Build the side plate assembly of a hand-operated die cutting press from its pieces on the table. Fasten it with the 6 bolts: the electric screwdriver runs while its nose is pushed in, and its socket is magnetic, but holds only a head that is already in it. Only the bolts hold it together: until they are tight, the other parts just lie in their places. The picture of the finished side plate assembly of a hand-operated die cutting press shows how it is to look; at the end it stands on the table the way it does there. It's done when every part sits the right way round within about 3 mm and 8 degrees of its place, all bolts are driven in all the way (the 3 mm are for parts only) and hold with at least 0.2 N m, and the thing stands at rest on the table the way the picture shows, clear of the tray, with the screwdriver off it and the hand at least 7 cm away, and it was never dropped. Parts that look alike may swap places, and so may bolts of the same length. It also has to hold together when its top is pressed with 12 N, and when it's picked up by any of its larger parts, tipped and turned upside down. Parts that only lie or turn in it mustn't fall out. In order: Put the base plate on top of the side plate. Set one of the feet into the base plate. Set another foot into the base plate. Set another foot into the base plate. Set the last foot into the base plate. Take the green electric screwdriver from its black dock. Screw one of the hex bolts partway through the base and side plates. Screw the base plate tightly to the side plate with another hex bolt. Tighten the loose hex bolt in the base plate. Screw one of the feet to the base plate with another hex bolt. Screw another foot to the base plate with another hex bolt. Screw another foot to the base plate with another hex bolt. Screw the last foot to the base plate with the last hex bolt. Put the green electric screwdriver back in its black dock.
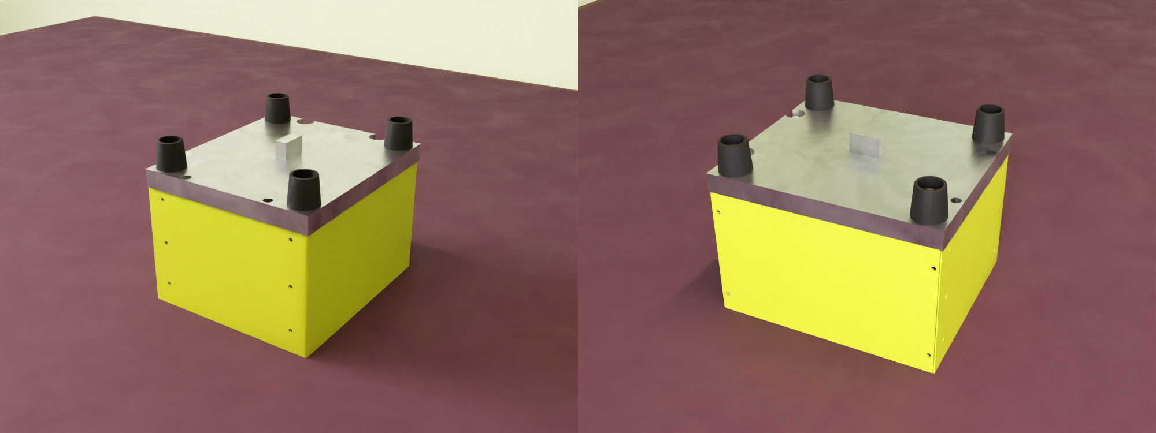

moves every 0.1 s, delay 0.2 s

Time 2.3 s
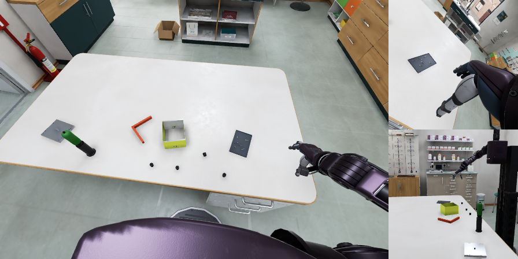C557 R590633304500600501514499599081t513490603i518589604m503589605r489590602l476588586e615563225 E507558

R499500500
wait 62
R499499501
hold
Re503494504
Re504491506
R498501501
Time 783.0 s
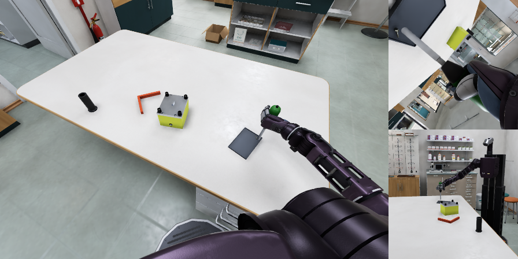C553 R573618361511513599401510510000t513535601i518538604m504532602r490538602l476541591e601590253 E482554

R500487500
R500487499
R499487499
R498488499
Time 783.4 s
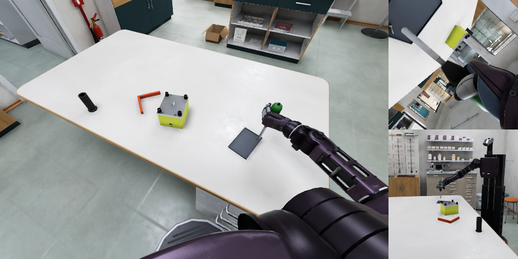C553 R573614361511513599401510510000t513535601i518538604m504532602r490538602l476541591e603586253 E482554

R498490500
R498494500
R499497500
hold
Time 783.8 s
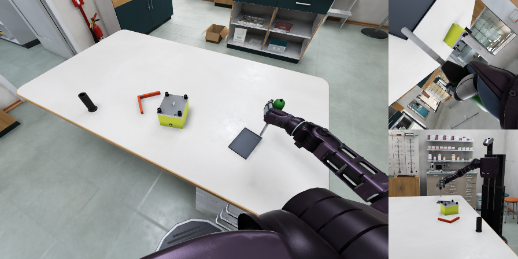C553 R573610360511513599401510510000t513535601i518538604m504532602r490538602l476541591e605583253 E482554

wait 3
R499498500
R498495501500500500500
R497491503501501500500
R495488508501502500500
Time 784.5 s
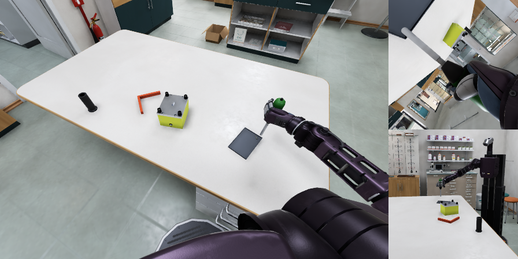C553 R573609361511513599401510510000t513535601i518538604m504532602r490538602l476541591e605583253 E482554

R493484513502503500500
R490480519503504501500
R488478525503506501500
R486477530504508501500
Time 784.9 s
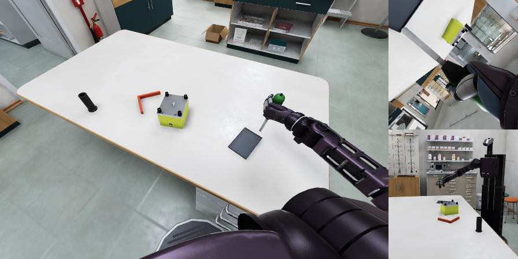C553 R571604365514510599401509513000t513535601i518538604m504532602r490538602l476541591e605582257 E482554

R484477534505508500500
R481479537506508499500
R479479539506508498500
R478479537506508497500
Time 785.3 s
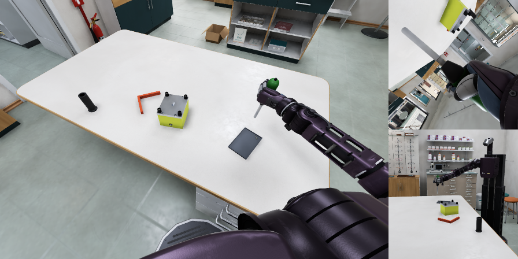C553 R566595377524504597403507524000t513535601i518538604m504532602r490538602l476541591e603582271 E482554

R478478534506507496500
R478479530506506495500
R479480525505505495500
R482483520504503496500
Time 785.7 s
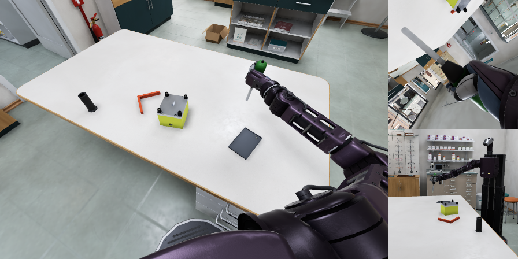C553 R558587392535493594407508535000t513535601i518538604m504532602r490538602l476541591e595583286 E482554

R485485515503502496500
R489489510502501497500
R493491506501501498500
R496495502
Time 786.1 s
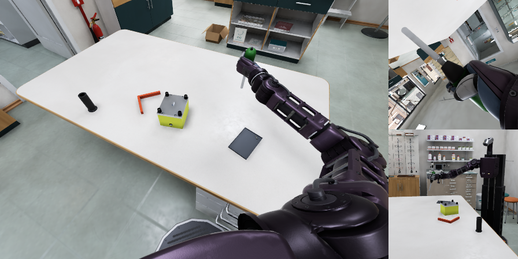C553 R552580400538486591409512540000t513535601i518538604m504532602r490538602l476541591e589584294 E482554

Rl499497499
hold
hold
Rl498498500
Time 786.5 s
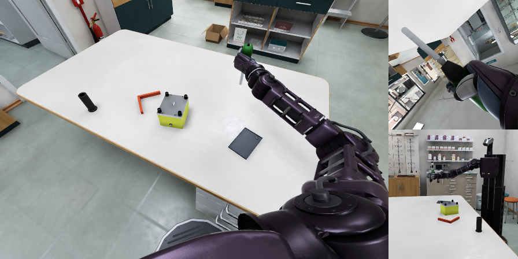C553 R551579401539485591409512541000t513535601i518538604m504532602r490538602l476541591e589583295 E482554

hold
hold
hold
Rl499497499
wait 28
B502506493
B506517481
B510530467
B514541454
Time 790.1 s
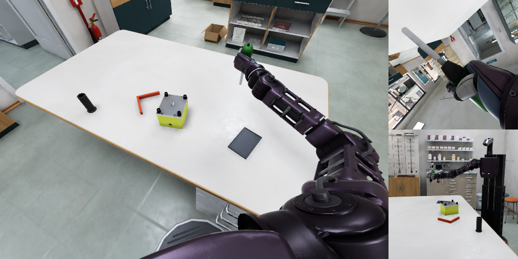C553 R550579401539485591409512541000t513535601i518538604m504532602r490538602l476541591e587583295 E482554

B518549444
B520555437
B521558434
B521557435
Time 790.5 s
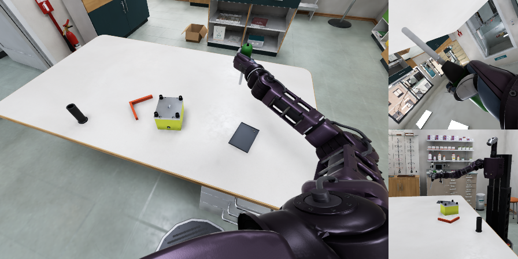C553 R551579401539485591409512540000t513535601i518538604m504532602r490538602l476541591e588583295 E482554

B520553439
B518548445
B514539455
B509527469
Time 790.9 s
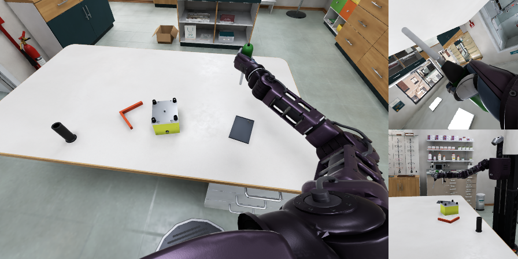C553 R551579402539485591409512540000t513535601i518538604m504532602r490538602l476541591e589583295 E482554

B505514483
hold
hold
hold
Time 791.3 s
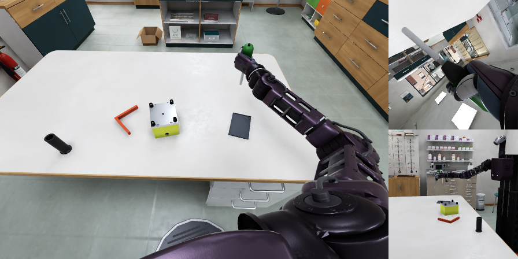C553 R552579402539485591409513541000t513535601i517537604m504532602r490538602l476541591e590583295 E482554

hold
hold
hold
hold
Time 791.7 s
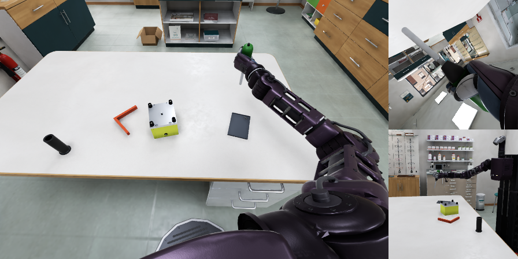C553 R551579401539485591409512541000t513535601i517537604m504532602r490538602l476541591e589583295 E482554

hold
hold
hold
hold
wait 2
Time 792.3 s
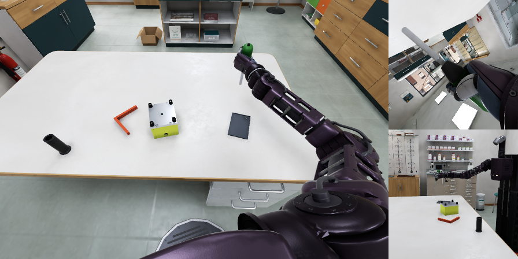C553 R551579401539485591409512541000t513535601i518538604m504532602r490538602l476541591e589583295 E482554

hold
Ri496471478
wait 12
R499499499
R499502499498501500500
R499507500497501500500
R499512501495502501500e499496504
R498517502493504501500e499493506
R499521501491506501500e499491508
R500525500490509502500e497491509
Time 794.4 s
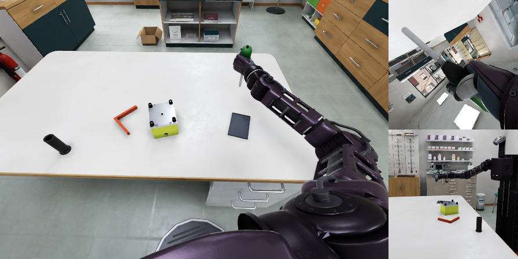C553 R551583402541489591410514542000t513535601i518538604m504532602r490538602l476541591e588582296 E482554

R502528498488512503500e495491511
R503531496486516504500e492490514
R505536493483521505500e488490518
R508538490481528508500e482489522
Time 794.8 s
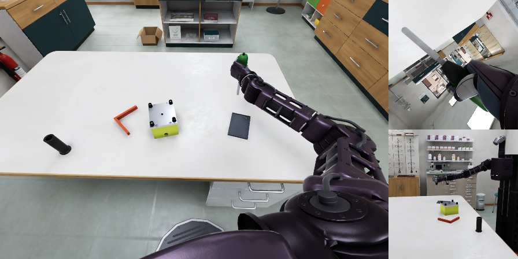C553 R552595402553503585416518552000t513535601i518538604m504532602r490538602l476541591e586579301 E482554

R513541485478537512500e476488526
R518542479478546517500e471486528
R521540474480551521500e470483527
R520530474485547520500l499497499e475479523
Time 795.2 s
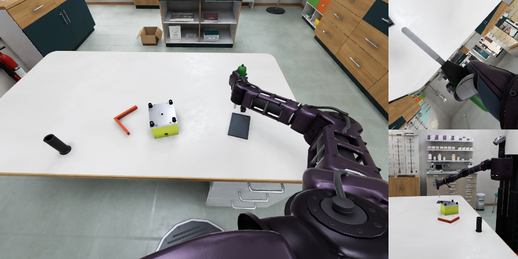C553 R557612397580531551441526577000t513535601i518538604m504532602r490538602l476541591e577575310 E482554

R515519478490537517500e483475517
R513513481494530514500e488474513
R514511481497529514500e492475510
R518513477499536518500e497480506
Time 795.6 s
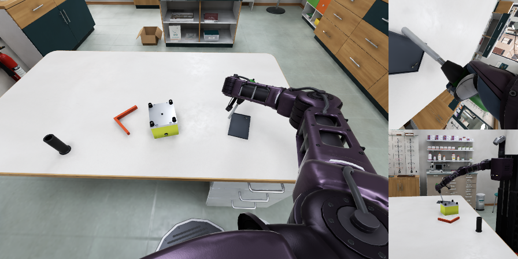C553 R566625386582556494485532593000t513535601i518538604m504532602r490538602l476541591e569566318 E482554

R526516467502548523500e511488497
R532516458506557526500
R532512457509555523500
R527507462510547517500
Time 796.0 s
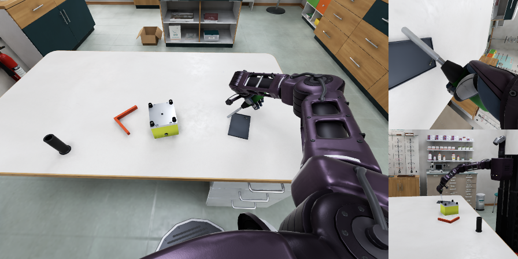C553 R574632374550574456529534590000t513535601i518538604m504532602r490538602l476541591e574560317 E482554

R521502469509537511500e532494477
R515500475508529508500e525490481
R512499479507524505500
R509498483505518504500e515492486
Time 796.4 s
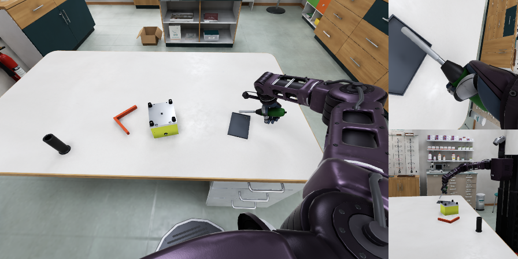C553 R582635360502587450570534563000t513535601i518538604m504532602r490538602l476541591e586558308 E482554

R507498487504513502500
R504498492503509501500
R501499495
hold
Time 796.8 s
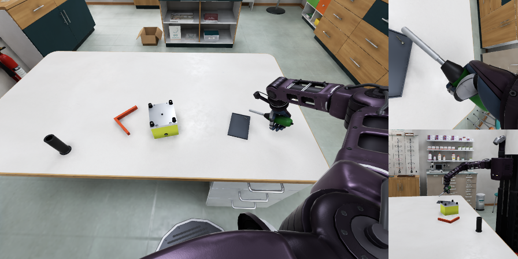C553 R585637354487590458581534547000t513535601i518538604m504532602r490538602l476541591e591557303 E482554

hold
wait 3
R499501500501500500500
R499504500
R500508499
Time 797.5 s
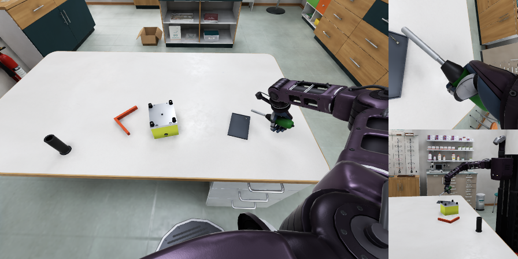C553 R585637353485590459582534545000t513535601i518538604m504532602r490538602l476541591e592558303 E482554

R500509498
R499510498
R499509499501500500500
R499509499
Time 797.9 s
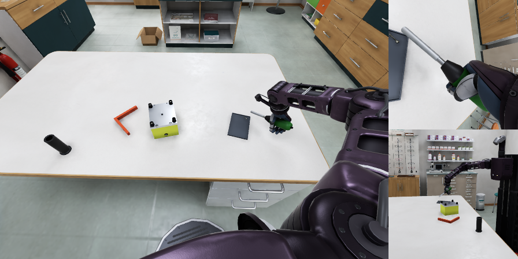C553 R585641353485590459582534546000t513535601i518538604m504532602r490538602l476541591e591559304 E482554

R499508499
R499505499
hold
hold
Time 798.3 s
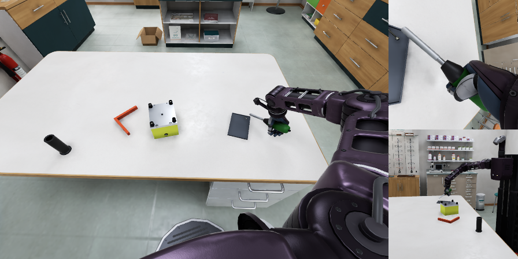C553 R585645353485590460582534546000t513535601i518538604m504532602r490538602l476541591e589561304 E482554

hold
hold
hold
hold
hold
hold
hold
Rl498498500
hold
hold
Rl499497499
hold
hold
hold
Rl499497499
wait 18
R499499498
R498500497
R498502497
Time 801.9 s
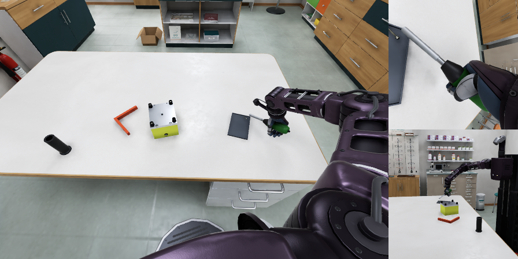C553 R585646353485590460582534546000t513535601i518538604m504532602r490538602l476541591e590561304 E482554

R498503496e499499502
R498503496500501500500
R497502496
R497502496
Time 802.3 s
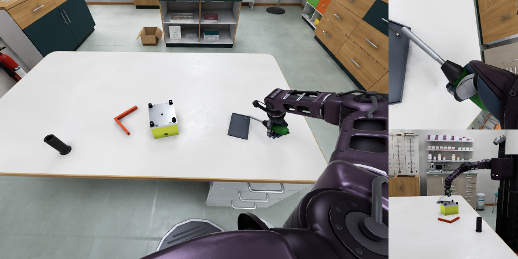C553 R585647352485590460582534545000t513535601i518538604m504532602r490538602l476541591e589561305 E482554

R497503495
R497503496
R497503496
R498503497
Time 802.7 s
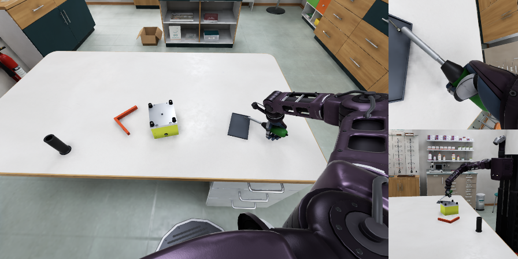C553 R584649350485590459583534545000t513535601i518537604m504532602r490538602l476541591e589561305 E482554

R499503498
R499503500
R498503501
R498502501
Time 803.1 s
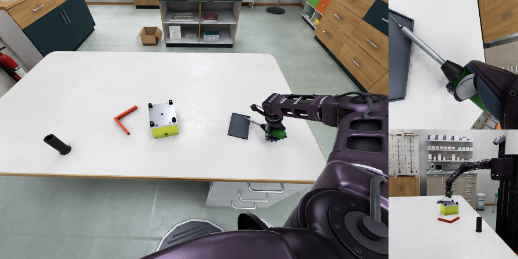C553 R583651350485590459583534545000t513535601i518537604m504532602r490538602l476541591e589562305 E482554

hold
R499499500
R499498500
hold
R499498500
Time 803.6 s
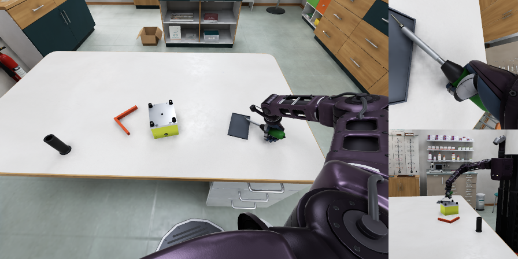C553 R583652351485590459583534545000t513535601i517537604m504532602r490538602l476541591e588563306 E482554

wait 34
R499498500
R499498501
R498498502
R497498503500501499500
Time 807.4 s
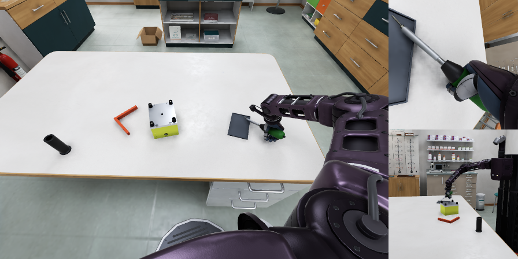C553 R583652351485590459583534545000t513535601i517537604m504532602r490538602l476541591e587563306 E482554

R497498505500500499500
R497498507
R500498508500496500500
R503499509500494500500
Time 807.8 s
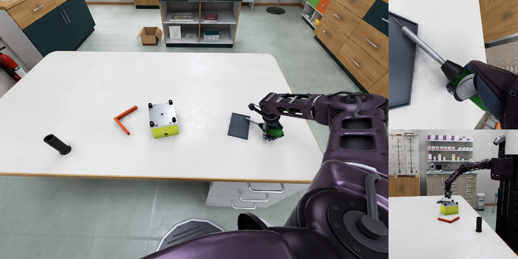C553 R582652353485590459583534545000t513535601i517537604m504532602r490538602l476541591e586564307 E482554

R506499509501491500500
R506498509501490500500i496471478
R507498509500489500500
R507498510500489500500
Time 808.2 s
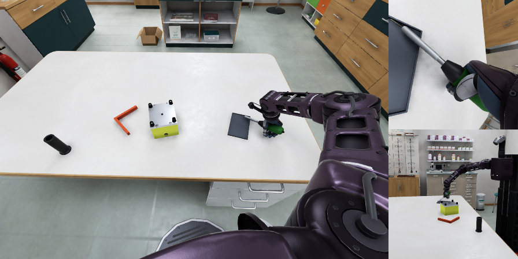C553 R584652357490590458577534554000t513535601i518538604m504532602r490538602l476541591e584565308 E482554

R507498510501489499500
R506498510501490499500
R503498509501491500500
R500498509501492500500
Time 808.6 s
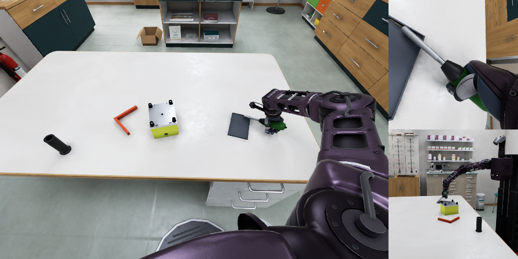C553 R587652361497590457568534565000t513535601i518538604m504532602r490538602l476541591e583566309 E482554

R495498507500494500500
R491499505
R490499505501498500500
R490498505501497500500
